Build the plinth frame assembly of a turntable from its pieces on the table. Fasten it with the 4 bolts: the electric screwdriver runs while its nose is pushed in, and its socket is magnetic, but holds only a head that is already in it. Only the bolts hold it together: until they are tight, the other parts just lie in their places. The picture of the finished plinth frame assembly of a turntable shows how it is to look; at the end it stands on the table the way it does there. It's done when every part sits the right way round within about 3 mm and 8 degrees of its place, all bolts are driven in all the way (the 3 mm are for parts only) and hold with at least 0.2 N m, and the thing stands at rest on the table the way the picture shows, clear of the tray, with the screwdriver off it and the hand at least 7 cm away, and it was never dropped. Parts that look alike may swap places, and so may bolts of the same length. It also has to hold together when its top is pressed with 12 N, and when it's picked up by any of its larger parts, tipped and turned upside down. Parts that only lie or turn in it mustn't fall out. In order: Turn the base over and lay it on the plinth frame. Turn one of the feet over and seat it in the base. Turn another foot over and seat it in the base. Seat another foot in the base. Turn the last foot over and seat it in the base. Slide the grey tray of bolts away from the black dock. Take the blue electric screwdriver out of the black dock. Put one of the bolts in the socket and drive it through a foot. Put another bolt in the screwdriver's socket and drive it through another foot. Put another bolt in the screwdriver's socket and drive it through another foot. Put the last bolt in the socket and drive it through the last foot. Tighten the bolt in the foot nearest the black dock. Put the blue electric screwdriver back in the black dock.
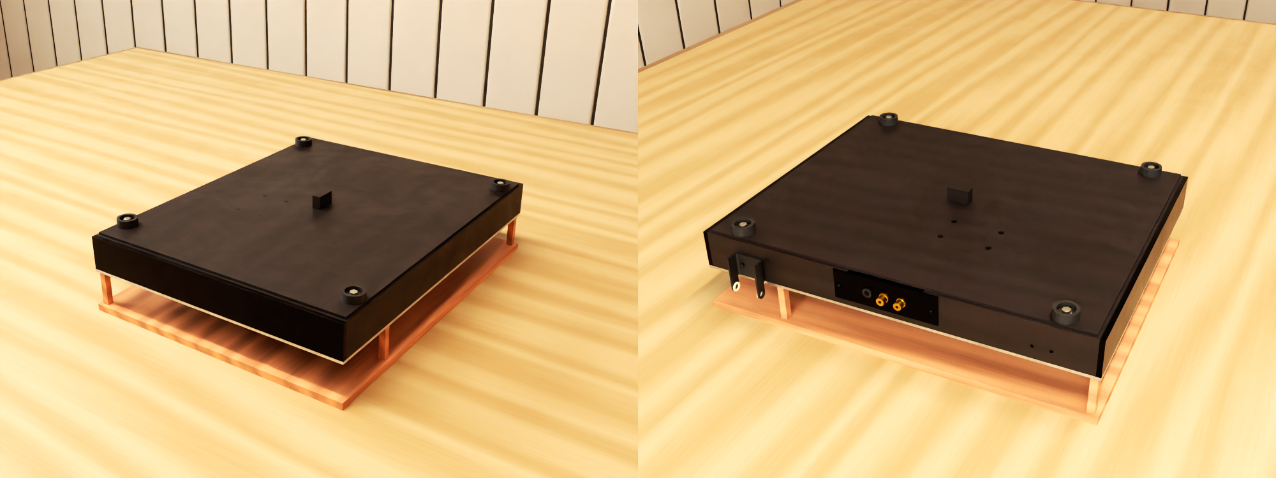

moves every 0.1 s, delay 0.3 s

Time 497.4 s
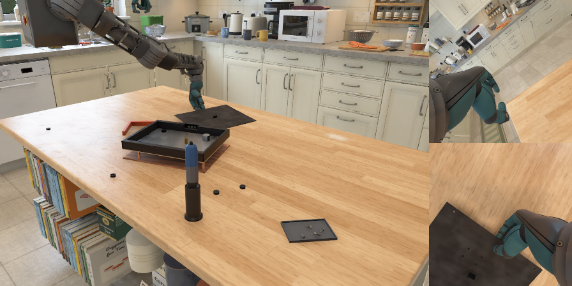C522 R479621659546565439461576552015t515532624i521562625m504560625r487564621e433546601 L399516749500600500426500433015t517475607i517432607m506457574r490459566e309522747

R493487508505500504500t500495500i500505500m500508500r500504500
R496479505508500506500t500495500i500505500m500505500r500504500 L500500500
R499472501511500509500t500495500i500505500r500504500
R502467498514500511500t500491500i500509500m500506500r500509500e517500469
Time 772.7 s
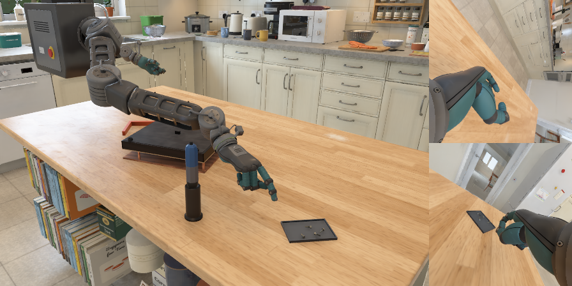C522 R519613442518595473553467421000t533578595i528609621m506540564r490538559e414557508 L424582723570500429449429451016t517475606i517431607m506456574r490460566e288553746

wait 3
R500501500
R502503500
R505506500
R510511501499500500500e513511508
R514516500e519517513 L500500500
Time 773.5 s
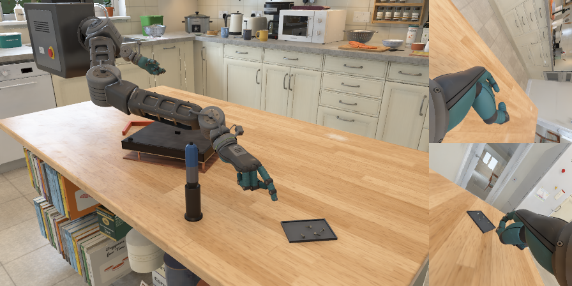C522 R519613442518595473553468421000t533578595i528609621m506540564r490538559e414557508 L424582724570500429449429451016t517475606i517431607m506456574r490460566e288553746

R515520501e522518516
R513521501
R510520500
R507518499
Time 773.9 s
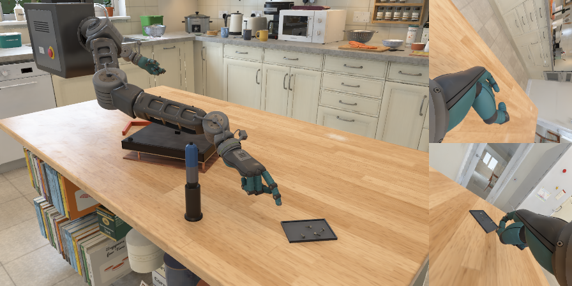C522 R523617442518594472553467422000t533578595i528609621m506540564r490538559e419561511 L424582723570500429449429451016t517475606i517431607m506456574r490460566e288553746

R505512499
R502507499
R500503499
hold
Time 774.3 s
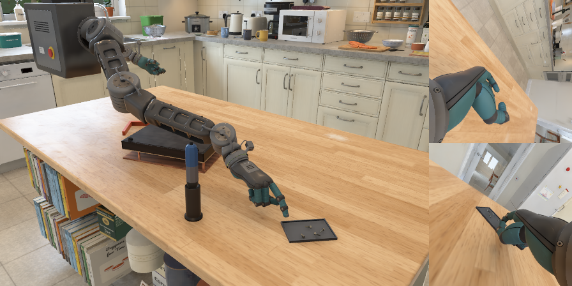C522 R527625442518594472553467422000t533578595i528609621m506540564r490538559e427564516 L424582724570500429449429451016t517475606i517431607m506456574r490460566e288553746

hold
hold
hold
hold
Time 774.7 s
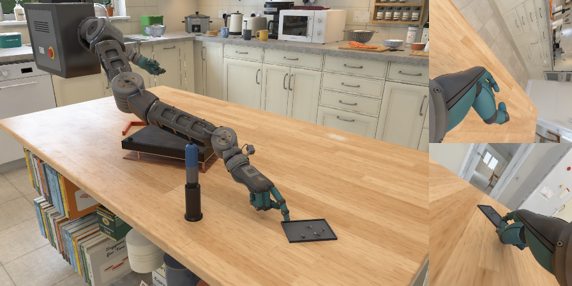C522 R527627442518594472553467422000t533578595i528609621m506540564r490538559e429565517 L424582723570500429449429451016t517475606i517431607m506456574r490460566e288553746

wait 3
R501501500
R501502500
R500503500
R499504500
R499505499
R500504499
